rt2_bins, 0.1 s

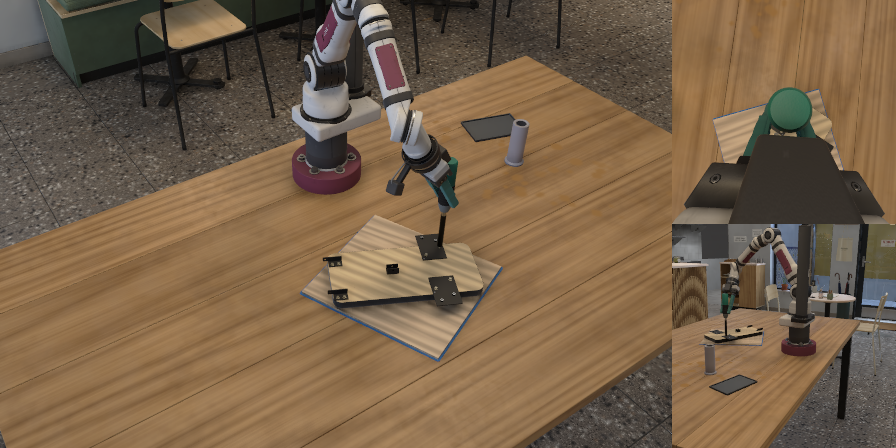R 387 36 167, -2 49 -87, 100 3 0, 30. Camera 1183 -754 1045, -63 42 -65, 55 83 0

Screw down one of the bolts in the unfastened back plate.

0 128 127 128 128 128 128 255
